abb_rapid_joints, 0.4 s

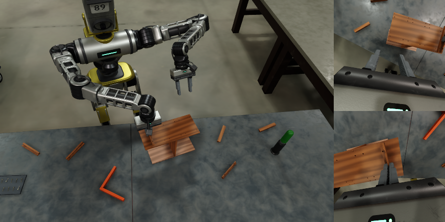R joints 98 -7 -97 48 -79 89 56, 524 57 983, 0 0 -100, -3 -100 0, 3. L joints 139 74 -122 128 -91 79 53, 406 291 1064, 42 0 -91, 0 -100 0, 50. Torso joints 403. Base. Camera 1083 -109 1880, -57 26 -78, 38 92 3
T_ROB_R: MoveAbsJ [97.5,-7.1,-97.3,48.0,-78.8,88.9,56.1], vmax, fine, tool0;
T_ROB_R: g_MoveTo 2.9;
T_ROB_L: MoveAbsJ [138.9,73.6,-122.4,127.9,-90.5,78.6,52.5], vmax, fine, tool0;
T_ROB_L: g_MoveTo 49.6;
Set_torso [403.3];
Set_base [0.0,0.0,0.0];

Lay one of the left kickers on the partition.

T_ROB_R: MoveAbsJ [97.0,-7.0,-97.5,48.0,-79.1,88.4,56.0], vmax, fine, tool0;
T_ROB_R: g_MoveTo 0.0;
